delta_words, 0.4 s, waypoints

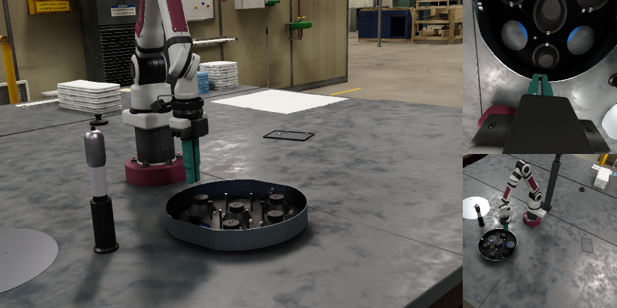R -100 356 1104, 1 100 4, -62 3 -79, 6. Camera 435, -1 27 96, 100 5 0

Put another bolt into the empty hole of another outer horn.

R left 10 down 25 near 6 tipnear 1 ccw 2 tipleft 1 close 3
